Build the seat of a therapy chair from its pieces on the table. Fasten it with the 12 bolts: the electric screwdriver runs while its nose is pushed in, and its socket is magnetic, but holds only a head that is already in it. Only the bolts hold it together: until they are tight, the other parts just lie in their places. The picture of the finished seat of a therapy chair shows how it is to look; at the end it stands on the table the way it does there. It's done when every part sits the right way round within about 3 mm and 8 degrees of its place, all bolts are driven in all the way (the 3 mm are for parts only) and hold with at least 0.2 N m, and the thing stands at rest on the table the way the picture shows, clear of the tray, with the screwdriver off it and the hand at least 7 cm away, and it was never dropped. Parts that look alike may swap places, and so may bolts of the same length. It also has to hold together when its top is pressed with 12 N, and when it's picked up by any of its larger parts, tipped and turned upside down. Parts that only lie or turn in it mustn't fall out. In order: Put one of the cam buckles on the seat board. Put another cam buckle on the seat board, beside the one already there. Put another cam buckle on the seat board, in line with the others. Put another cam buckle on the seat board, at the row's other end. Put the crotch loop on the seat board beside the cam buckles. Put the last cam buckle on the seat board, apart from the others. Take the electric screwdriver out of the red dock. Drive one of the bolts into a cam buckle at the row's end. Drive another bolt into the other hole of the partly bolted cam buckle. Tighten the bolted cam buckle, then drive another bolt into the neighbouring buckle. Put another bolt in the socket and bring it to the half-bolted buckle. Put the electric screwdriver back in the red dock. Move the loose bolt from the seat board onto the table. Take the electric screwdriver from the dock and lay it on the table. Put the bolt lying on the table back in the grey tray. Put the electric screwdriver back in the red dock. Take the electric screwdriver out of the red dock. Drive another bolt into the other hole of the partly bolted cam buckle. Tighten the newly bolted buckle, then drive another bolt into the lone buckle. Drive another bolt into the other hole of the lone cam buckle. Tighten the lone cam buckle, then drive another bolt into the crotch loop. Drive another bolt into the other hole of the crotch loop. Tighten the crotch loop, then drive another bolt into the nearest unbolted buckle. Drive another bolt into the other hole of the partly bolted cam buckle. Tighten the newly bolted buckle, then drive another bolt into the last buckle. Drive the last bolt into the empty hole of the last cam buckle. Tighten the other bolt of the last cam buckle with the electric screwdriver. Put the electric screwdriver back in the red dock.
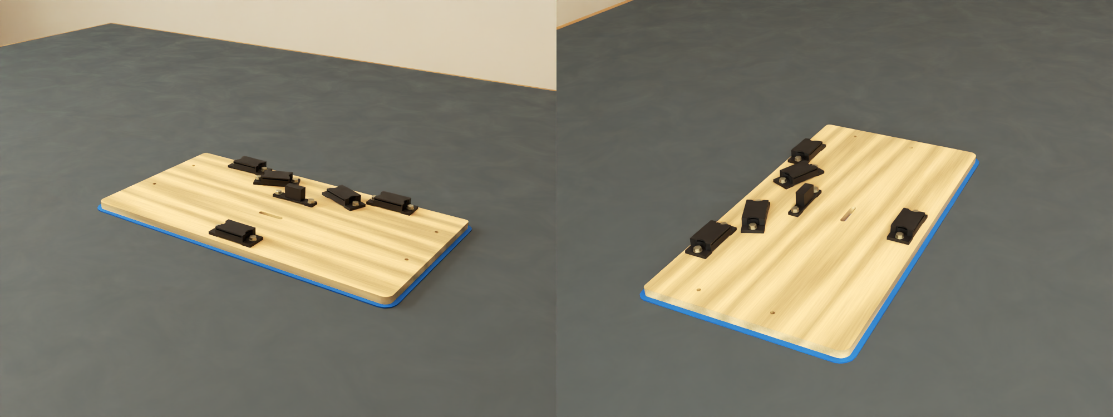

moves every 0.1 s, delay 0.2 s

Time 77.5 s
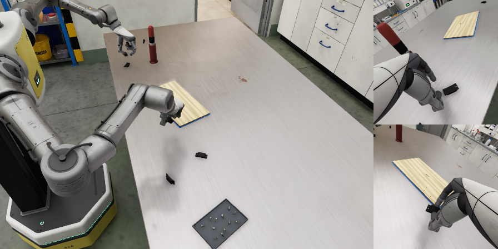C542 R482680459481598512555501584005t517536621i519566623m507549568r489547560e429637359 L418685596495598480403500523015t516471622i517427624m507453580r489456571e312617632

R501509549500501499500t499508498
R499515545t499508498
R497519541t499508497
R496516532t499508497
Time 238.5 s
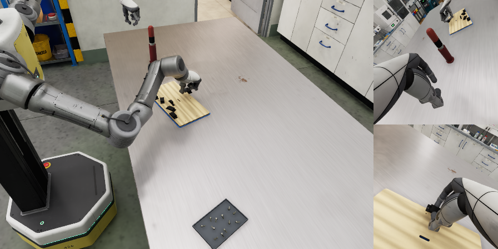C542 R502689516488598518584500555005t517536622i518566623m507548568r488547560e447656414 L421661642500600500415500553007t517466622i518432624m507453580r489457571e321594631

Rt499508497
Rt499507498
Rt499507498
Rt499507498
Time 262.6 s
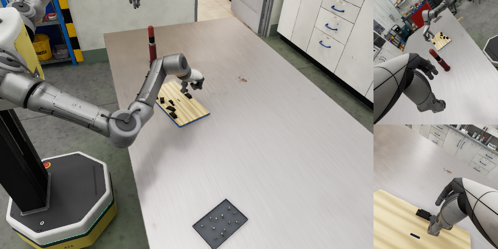C542 R505685511488598518584501554016t516528622i517573624m507547580r489544571e448653411 L424633655501600500451500587060t513485634i526406635m507412636r489457571e345595629

Lt500498500i500505500
Lt500501500i500501500m500501500
Lt500496500i500503500m500503499
Lt500490499i500506500m500506499r500499497
Lt501485498i499508499m500508498r500500497
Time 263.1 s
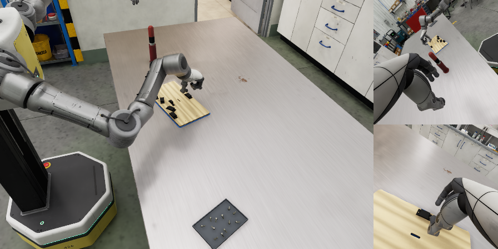C542 R504685511488598518584501554016t516528622i517573624m507547580r489544571e448653411 L425631655500600500453500588053t513483634i526413635m507416636r489457571e348594629

Lt500502500i500501500m500498500r500500501
Lm500495501
hold
hold
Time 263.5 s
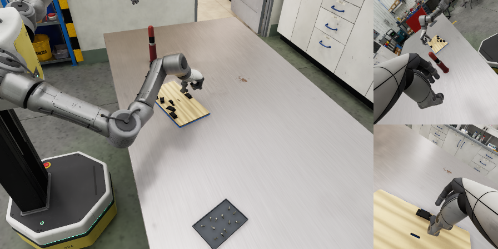C542 R504685511488598518584501554016t516528622i517573624m507547580r489544571e448653411 L425631655500600500453500588040t514475633i525418635m507420634r489457570e348594629

hold
hold
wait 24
B501498500
B503490500
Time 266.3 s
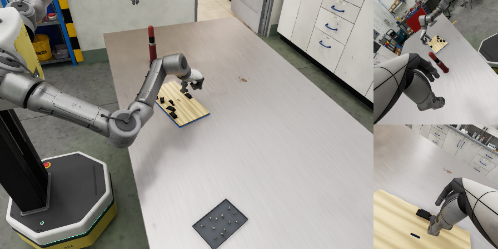C542 R504685511488598518584501554016t516528622i517573624m507547580r489544571e448653411 L425631655500600500453500588049t513482634i526416635m507416635r489457571e348594629

B507479500
B512467500
B516456500
L501498497 B519448500
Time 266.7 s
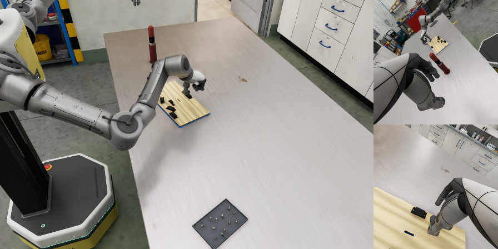C542 R509685504488598517584500554016t516528622i517573624m507547580r489544571e453653404 L430631649500600500453500588049t513482634i526416635m507416635r489457571e353594622

B520444500
B521442500
B520444500
B518448500
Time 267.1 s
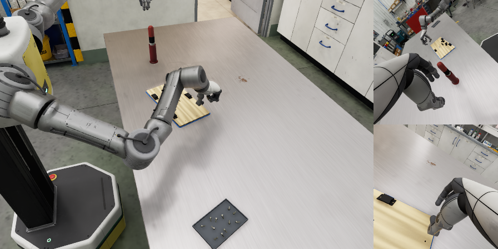C542 R525685484488598518584501554016t516528622i517573624m507547580r489544571e469653384 L446631628500600501453499588049t513482634i526416635m507416635r489457571e369594601

B516454500
B513464500
B509475499
B505488499
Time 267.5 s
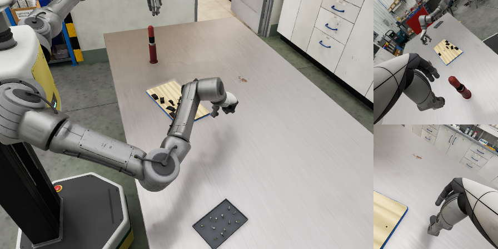C542 R538685467488598518584500554016t516528622i517573624m507547580r489544571e482653367 L459631610500600501453499588049t513482634i526416635m507416635r489457571e381594585

hold
hold
hold
hold
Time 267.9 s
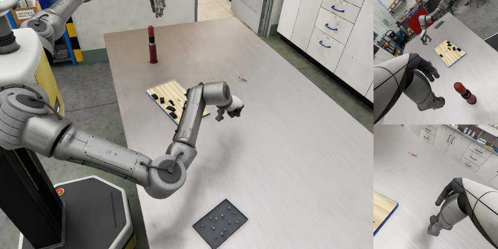C542 R540685465488598518584500554016t516528622i517573624m507547580r489544571e484653364 L460631609500600500453500588049t513482634i526416635m507416635r489457571e383594582

hold
hold
hold
hold
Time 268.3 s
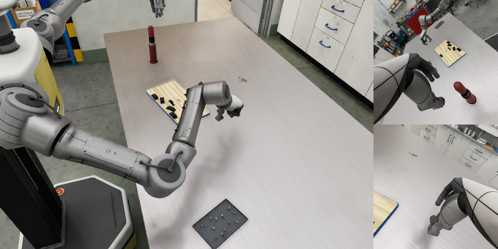C542 R540685464488598518584501554016t516528622i517573624m507547580r489544571e484653364 L461631608500600501453499588049t513482634i526416635m507416635r489457571e384594582

hold
hold
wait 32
R499498497500499500500t500503500i500497500 L499500498
R498495489500495500500t501506500i501494500 L497503499
